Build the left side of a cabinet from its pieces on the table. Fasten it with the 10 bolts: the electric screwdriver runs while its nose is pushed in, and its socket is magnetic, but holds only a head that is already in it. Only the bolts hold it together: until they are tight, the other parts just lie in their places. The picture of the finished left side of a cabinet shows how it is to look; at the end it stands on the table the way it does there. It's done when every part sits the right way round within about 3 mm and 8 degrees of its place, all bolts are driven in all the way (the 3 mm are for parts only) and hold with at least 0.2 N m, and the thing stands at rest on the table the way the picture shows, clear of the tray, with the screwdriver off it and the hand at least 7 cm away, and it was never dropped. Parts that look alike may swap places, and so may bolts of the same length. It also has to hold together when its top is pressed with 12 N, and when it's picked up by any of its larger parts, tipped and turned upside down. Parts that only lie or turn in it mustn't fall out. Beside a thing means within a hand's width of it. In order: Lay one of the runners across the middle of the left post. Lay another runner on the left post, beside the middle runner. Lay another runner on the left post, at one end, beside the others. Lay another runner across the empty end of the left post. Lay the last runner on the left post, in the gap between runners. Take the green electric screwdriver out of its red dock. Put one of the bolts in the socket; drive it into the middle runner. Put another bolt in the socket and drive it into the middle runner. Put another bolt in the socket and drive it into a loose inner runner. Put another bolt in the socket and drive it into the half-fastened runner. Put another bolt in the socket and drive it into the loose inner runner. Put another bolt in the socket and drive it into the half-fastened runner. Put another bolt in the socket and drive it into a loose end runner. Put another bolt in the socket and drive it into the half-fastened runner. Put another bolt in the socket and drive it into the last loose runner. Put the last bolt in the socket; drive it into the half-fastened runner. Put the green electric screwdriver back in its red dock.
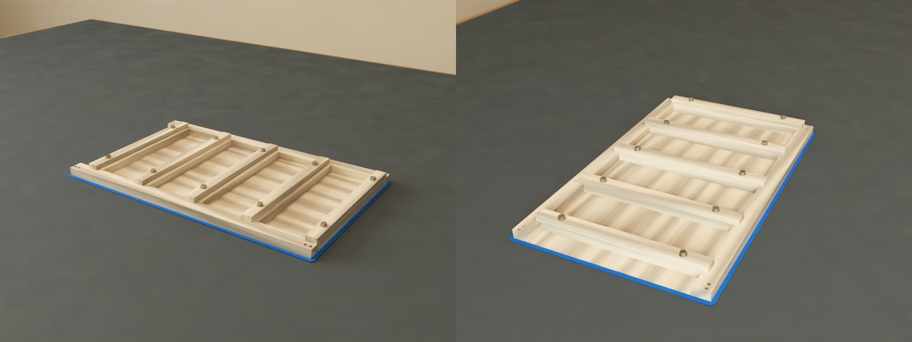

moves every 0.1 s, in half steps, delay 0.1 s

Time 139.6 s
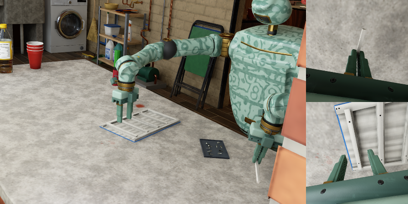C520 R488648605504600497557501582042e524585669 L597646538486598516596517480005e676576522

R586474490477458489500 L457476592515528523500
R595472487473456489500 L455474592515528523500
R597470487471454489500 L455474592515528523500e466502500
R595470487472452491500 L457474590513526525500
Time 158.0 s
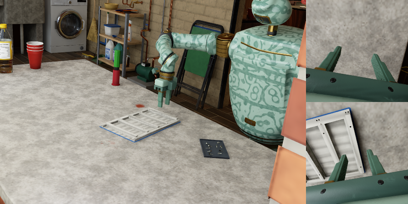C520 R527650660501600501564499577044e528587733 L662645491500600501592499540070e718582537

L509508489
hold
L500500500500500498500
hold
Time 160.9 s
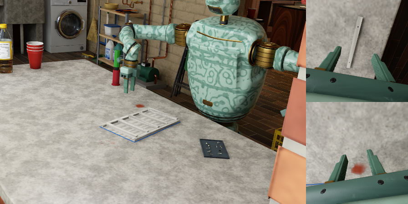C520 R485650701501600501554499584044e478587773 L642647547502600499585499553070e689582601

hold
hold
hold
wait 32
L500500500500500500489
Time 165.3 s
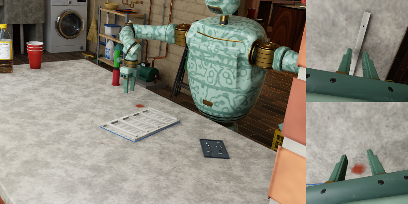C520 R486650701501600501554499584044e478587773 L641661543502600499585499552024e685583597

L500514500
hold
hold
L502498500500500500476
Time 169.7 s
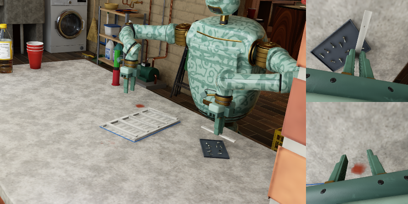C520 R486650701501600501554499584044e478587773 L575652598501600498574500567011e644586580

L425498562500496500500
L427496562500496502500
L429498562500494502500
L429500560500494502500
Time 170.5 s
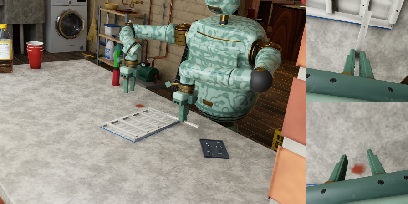C520 R486650701501600501554499584044e478587773 L542652626501600498568500574011e603591587

L427496562502496500500
L425496562500496502500
L427496560498494504500
L431498556500494502500
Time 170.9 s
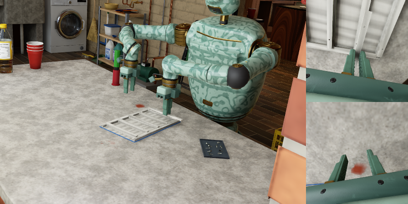C520 R486650701501600501554499584044e478587773 L525651639502600499564500577011e585591599

L438498549500496502500
L452500541500496502500
L469504528
L483508515
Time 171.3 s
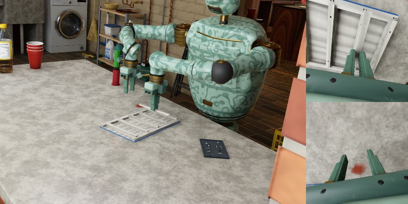C520 R486650701501600501554499584044e478587773 L515652649502600499562499578011e575591609

hold
hold
hold
hold
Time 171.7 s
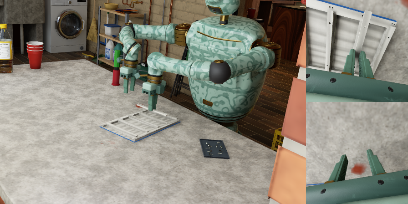C520 R486650701501600501554499584044e478587773 L514652649501600499562500578011e574592610

hold
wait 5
L504508496
L507522490
L509530489
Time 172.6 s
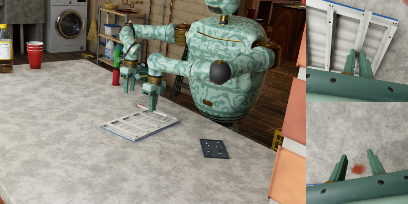C520 R486650701501600501554499584044e478587773 L514655648501600499562500578011e575593609

L510530491
L508524494
L504518498
L502510500
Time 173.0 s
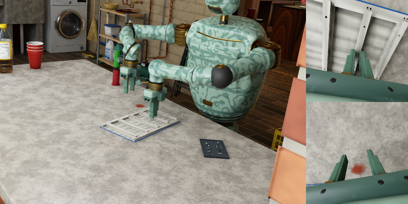C520 R486650701501600501554499584044e478587773 L516660647501600500562500578011e576596608

hold
hold
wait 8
L502506500500502502500
hold
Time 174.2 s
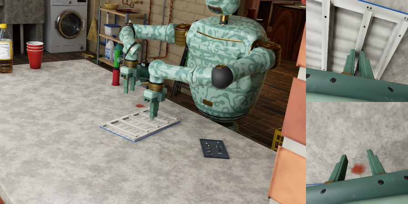C520 R486650701501600501554499584044e478587773 L516660647501600499562500578011e577596608

L502506502500500500500
L502506502500500500515
L502506502500500500510
hold
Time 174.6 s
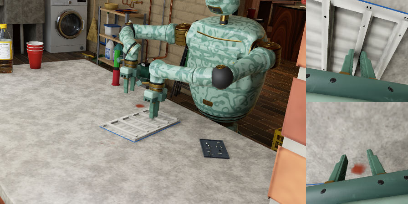C520 R486650701501600501554499584044e478587773 L516661647501600499563500578020e577597608

hold
L500498500500500500506
L500492500
L500480500500500500512
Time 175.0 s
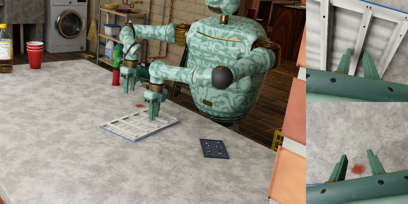C520 R486650701501600501554499584044e478587773 L516661647501600499563500578027e577597608

L500466500
L500458502500500500505e498482496
L500462502
L502472502
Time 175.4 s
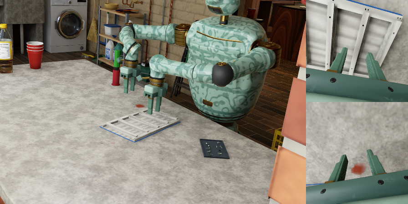C520 R486650701501600501554499584044e478588773 L515653647500600499563500578044e576593607

L502482502
hold
L500498500
hold
hold
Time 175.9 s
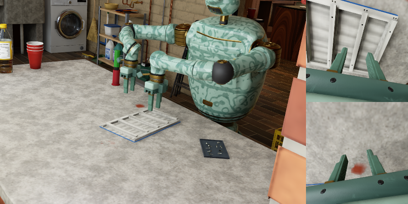C520 R486650701501600501554499584044e478588773 L516650647501600499562500578044e576591607

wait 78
R498496506500512500500
R495490516500528500505
R493482526500546500500
R492476532500560500500
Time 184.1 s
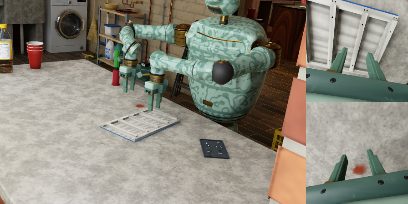C520 R485648703501600501567499575049e479587776 L516651647501600499562500578044e576591607

R488472541500572500500
R486468547500582500500
R487466549500588500500
R489468549502590500504
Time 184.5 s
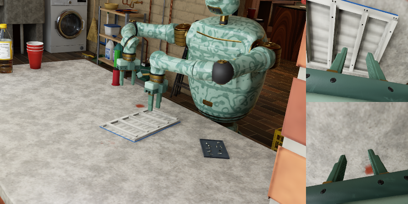C520 R481642712501600499597499525049e485584787 L516650647501600499562500578044e576591607

R489468549502590500500
R487466549500590500504
R487464549500590500500
R489466549502590500500
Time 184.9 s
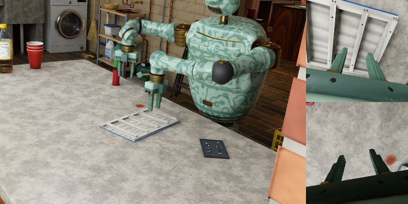C520 R478634724501600499590499457055e492581796 L516651647501600499562500578044e576591607

R489466549502588500500
R487466549502590500504
R485468549500590500500e531498526
R485468549500588500500
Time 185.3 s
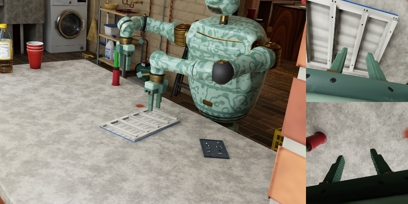C520 R475627735500600499541499409059e500579804 L516650647501600499562500578044e576591607

R485466549502588500500
R484466547502588500505
R484466547502590500500e523504517
R485466549502590500500
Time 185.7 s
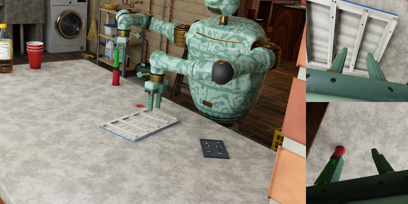C520 R471619746500600499473499404064e506578808 L516650647501600499562500578044e576592607

R484466547500588500500
R486466547500588500504e517502513
R487468549502588500500
R487470549502588500500
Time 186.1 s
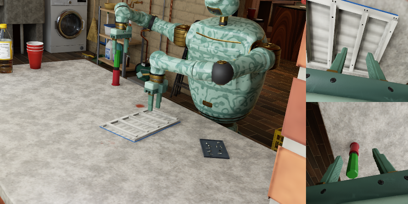C520 R468612757499600499417499444068e510578811 L516650647501600499562500578044e577590607

R488476541502576500500
R490478533502562500500e514488507
R495480528500550500500
R497482522500540500505
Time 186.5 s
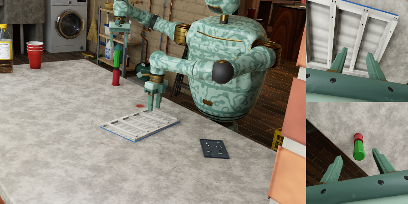C520 R466607765500600501400500496068e513577813 L516651647501600499562500578044e576591607

R497490514500526500500e506490502
R498496506502510500496
hold
hold
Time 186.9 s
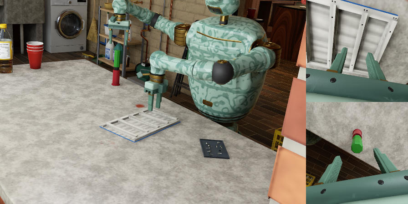C520 R465605768500600501401500512070e514575813 L516650647501600499562500578044e576591607

hold
hold
hold
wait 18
R502506500500504500496
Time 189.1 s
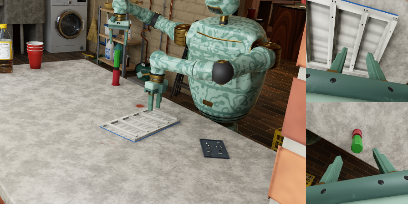C520 R465605768500600501401500511070e514575813 L516650647501600499562500578044e576591607

R502518500500512500500
R500534500500520502489
R500554498500526502500
R500566498498526500494
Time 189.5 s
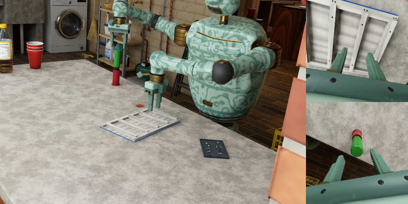C520 R465613767499600502403499525059e515579814 L516650647501600499562500578044e576591607

R502572500498520500500
R502566500500514500497
R502552500500508500500e506520502
R500540500
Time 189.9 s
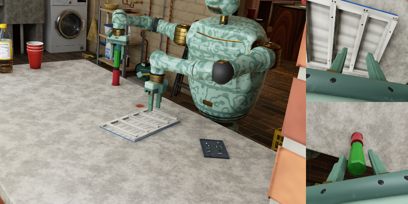C520 R466627767500600501407499536050e517583815 L516650647501600499563500578044e576591607

R500528500500502502500
R502516500
R502506502
R500502500500500500503
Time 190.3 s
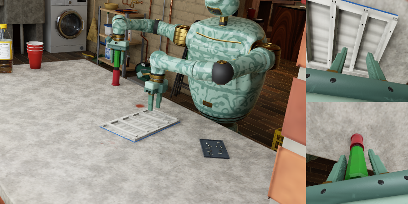C520 R466632767499600501407499537050e518584815 L516650647501600499562500578044e576592607

R500500500500500500503
R500498500500500500495
R502498500500500500460
R502498500500500500460
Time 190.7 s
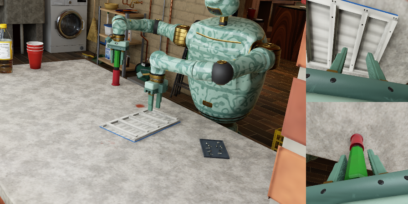C520 R465632767499600501407499537031e518584815 L516650647501600499562500578044e576592607

R502498500500500500490
R502498500500500500490
R502498500500500500490
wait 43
L502498500500500500503
R502488500 L510498491
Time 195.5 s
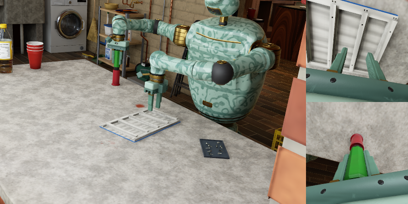C520 R465632767499600501407499537031e518584815 L516650647501600499562500578047e576592607

R502474500 L519496479500498500506
R502450500 L534492462
R502432498 L547488449500496500507
R502422498 L555486437
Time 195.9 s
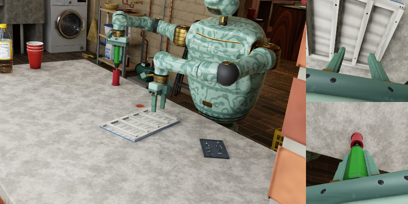C520 R466622767499600501407499537031e517582815 L523649639500600499561500579060e583590599

R502420500 L558486429500496500507
R502426502 L560488429500496498500
R500436504 L561490433500496498507
R500450502 L561490435500494498500
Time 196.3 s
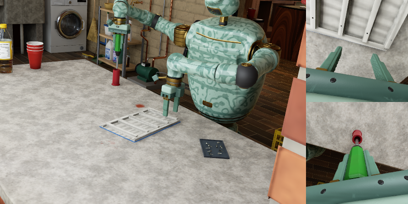C520 R466606767499600501407499537031e515576813 L536646624500600499559500581074e599588588

R500466500 L565490433500494498506e578496464
R500482498 L565492433500496500500
R502492498 L563492433500496500507
L563490433500496498500
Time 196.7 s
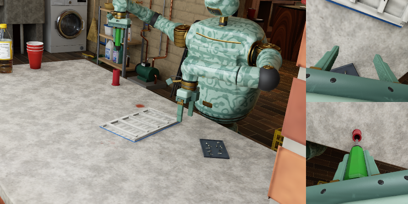C520 R466602767499600501407499537031e514574813 L550645609500600499555501583087e618586581

L563490435500496498507
L561490433500494498500
L561490433500494498504
L553492443
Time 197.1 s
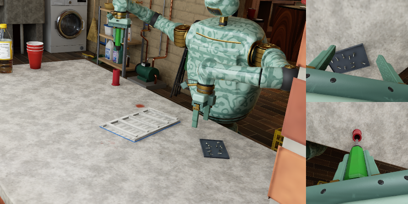C520 R466602767499600501407499537031e514574813 L564643594501600500552500585098e635584579

L542494454500498500500
L530494464
L525496475498498500500
L515498485
